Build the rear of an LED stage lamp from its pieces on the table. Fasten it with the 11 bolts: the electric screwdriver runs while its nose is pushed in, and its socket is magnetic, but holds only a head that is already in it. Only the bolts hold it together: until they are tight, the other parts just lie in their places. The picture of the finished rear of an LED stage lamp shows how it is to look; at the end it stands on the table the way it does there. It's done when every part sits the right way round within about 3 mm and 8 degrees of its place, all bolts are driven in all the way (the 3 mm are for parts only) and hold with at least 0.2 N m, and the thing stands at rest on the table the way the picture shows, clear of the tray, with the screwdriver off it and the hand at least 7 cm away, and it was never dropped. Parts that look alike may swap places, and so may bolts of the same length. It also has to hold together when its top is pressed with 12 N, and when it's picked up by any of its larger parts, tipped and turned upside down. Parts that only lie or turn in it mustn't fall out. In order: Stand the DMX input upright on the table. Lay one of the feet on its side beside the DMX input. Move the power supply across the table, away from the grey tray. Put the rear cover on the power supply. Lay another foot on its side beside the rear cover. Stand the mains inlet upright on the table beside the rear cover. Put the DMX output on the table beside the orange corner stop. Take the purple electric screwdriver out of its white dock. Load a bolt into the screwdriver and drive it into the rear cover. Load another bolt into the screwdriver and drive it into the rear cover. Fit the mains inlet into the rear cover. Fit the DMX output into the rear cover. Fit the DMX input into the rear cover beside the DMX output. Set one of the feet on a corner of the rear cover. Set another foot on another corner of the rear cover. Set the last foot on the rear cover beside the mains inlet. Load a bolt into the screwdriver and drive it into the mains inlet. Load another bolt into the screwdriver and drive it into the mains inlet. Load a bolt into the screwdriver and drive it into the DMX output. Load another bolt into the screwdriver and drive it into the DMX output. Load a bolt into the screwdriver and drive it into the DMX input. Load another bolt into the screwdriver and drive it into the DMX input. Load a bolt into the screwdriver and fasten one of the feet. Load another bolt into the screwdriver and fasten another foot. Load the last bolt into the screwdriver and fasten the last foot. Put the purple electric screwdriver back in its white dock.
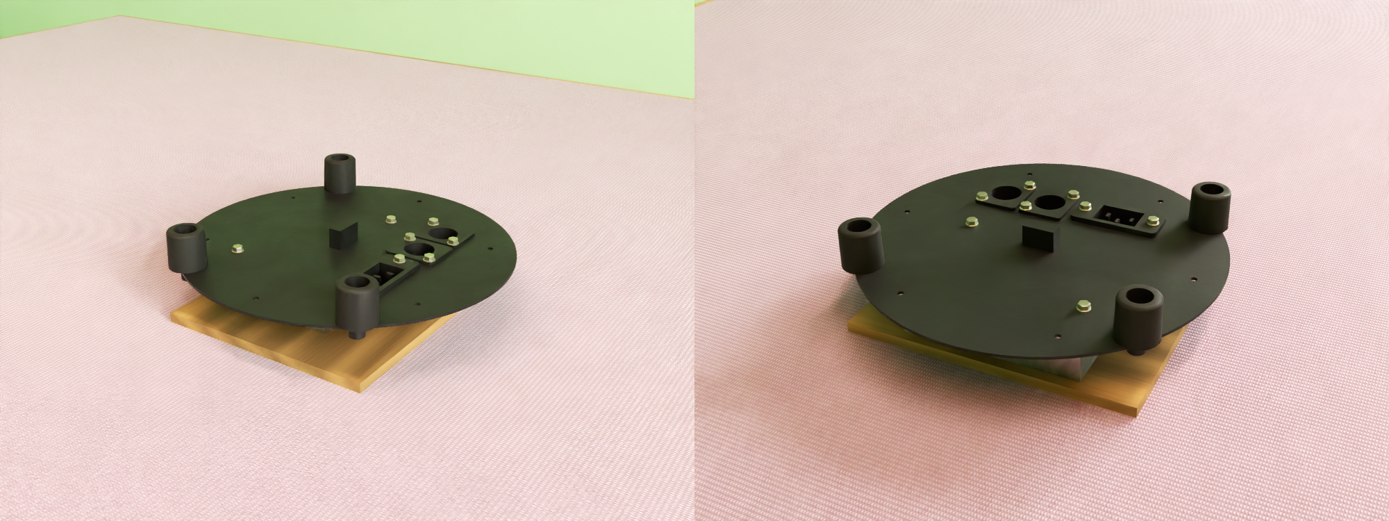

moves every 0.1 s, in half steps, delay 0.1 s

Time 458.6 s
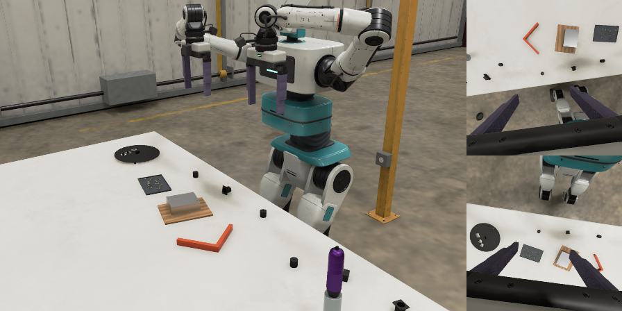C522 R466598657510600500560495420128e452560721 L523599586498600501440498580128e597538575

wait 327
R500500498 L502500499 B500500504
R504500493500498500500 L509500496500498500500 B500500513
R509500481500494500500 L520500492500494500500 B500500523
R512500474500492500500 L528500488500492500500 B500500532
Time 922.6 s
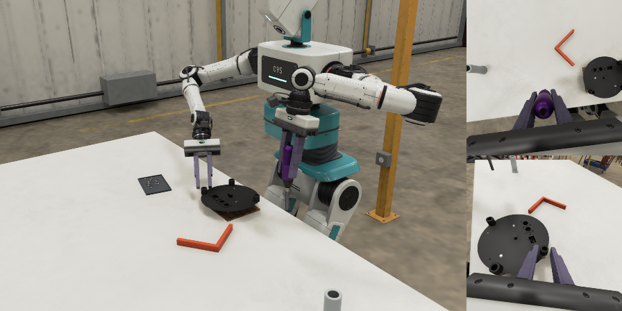C522 R475669608501565424401493493030e454600726 L535634541483598492441497580033e617581527

R443494548524468528500e486424497
R425512554532456536500
R419516555534450537500
R420514553537446533500
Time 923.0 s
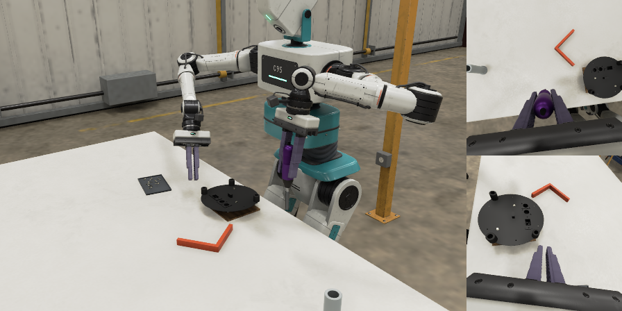C522 R462670620503578438410475464010e452586724 L535634541483598491441497580033e617580527

R419516555538444530500
R419516555537444525500
R417516556536442521500
R417514556537440519500
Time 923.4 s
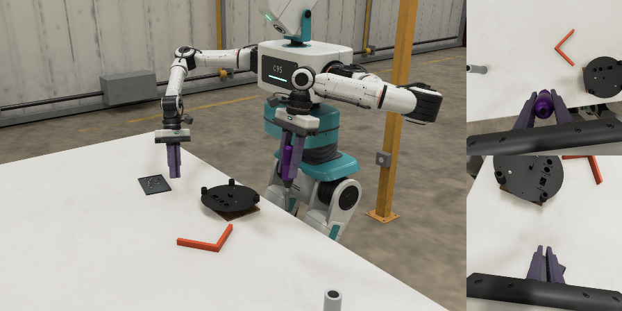C522 R441674635507594467445476420010e450582717 L535634541483598491441497580033e617580528

R421516555538438515500
R431518549535444510500
R453524532521468505500
R478528515507488504500
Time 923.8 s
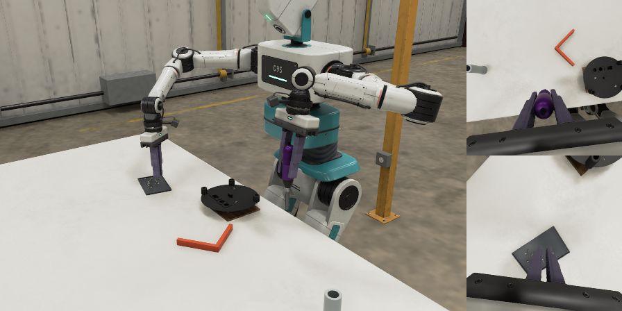C522 R427676645508599491480493402010e449583707 L535634541483598491441497580033e617580527

R493526504
R498520500
R500512500
hold
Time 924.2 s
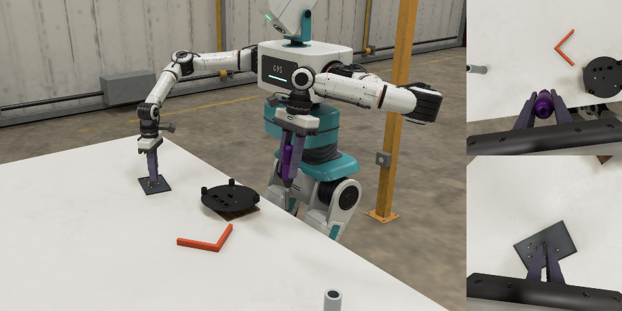C522 R425682646507600493482494402010e449585706 L535634541483598492441497580033e617580528

R500500500
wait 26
R500502500
R500510500
R500516500502502500500e499502487
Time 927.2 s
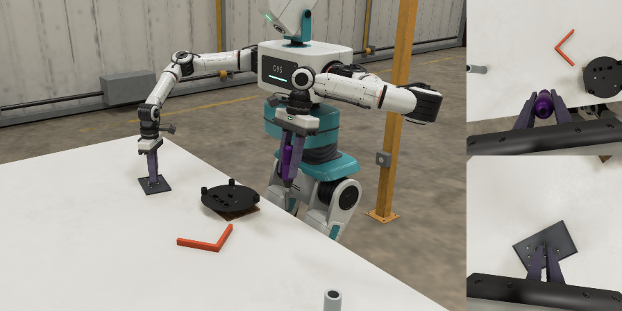C522 R425682646507600493482494402010e449586706 L535634541483598492441497580033e617580528

R500518502 Le502500500
R498512500500500500500
hold
hold
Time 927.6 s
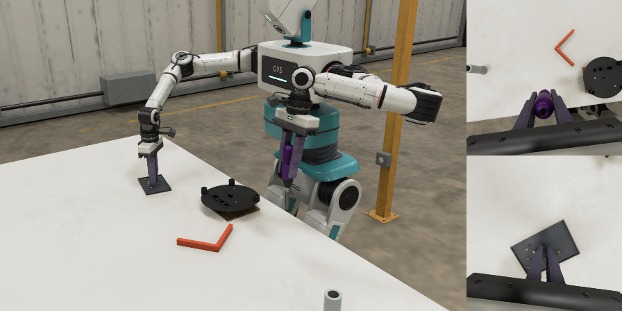C522 R425685646507600494481495402009e449586704 L535634541483598492441497580033e617580528

R500502500
R500502500500500500491
hold
hold
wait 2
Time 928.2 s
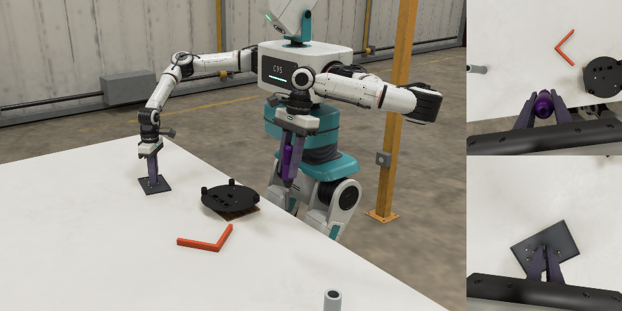C522 R425685646507600493481495402002e449586704 L535634541483598492441497580033e617580528

hold
hold
hold
hold
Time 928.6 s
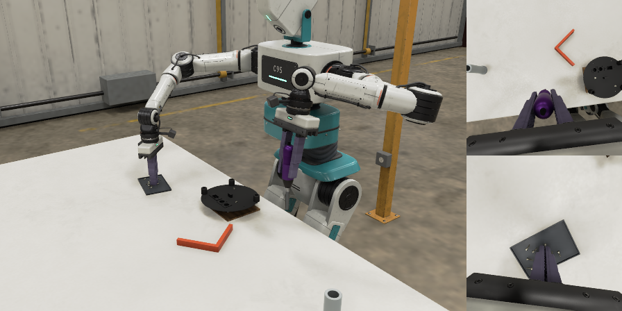C522 R425685646507600493482495402002e449586704 L535634541483598492441497580033e617580528

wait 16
R500498502 L497498505
R500482500 L484498523
R509470496494504499500 L471496543
R531474489479516493500 L457494560
R551482485464528485500 L448496574
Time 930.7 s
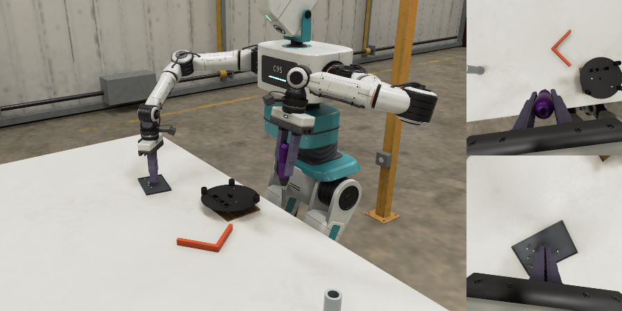C522 R427681645507599489479491403002e449584709 L531634548483598491440497580033e607579525

R560486479457534482500 L449498578e404482488
R567488477454536477500 L451498577
R570488475455536473500 L449496576
R569486477456534469500 L445496577
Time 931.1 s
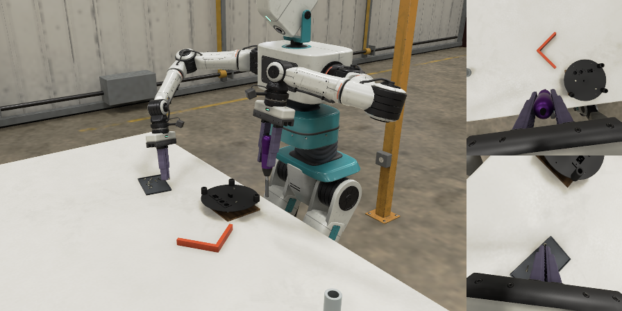C522 R441679641514589456451467419002e453588729 L519634565484598491441497580033e584576523

R571486480454532467500 L445498575
R572484482455530465500 L447500576e401484526
R572482482458528461500 L447500576
R570480484458526459500 L448498574
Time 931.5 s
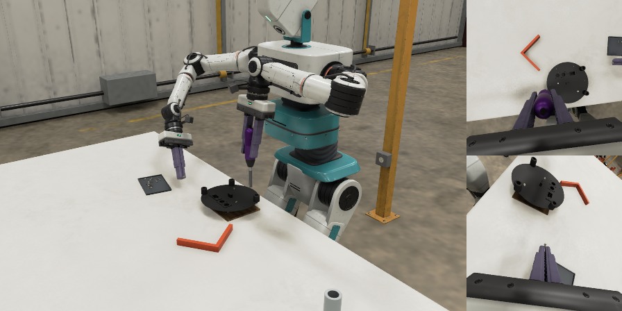C522 R459675635520561423422462450002e461596744 L506634584484598491440497580033e560573529

R565482487460522460500 L450498572
R562484490462518460500 L452496573
R562482488461516456500 L450496574
R560480488461514456500 L447496576
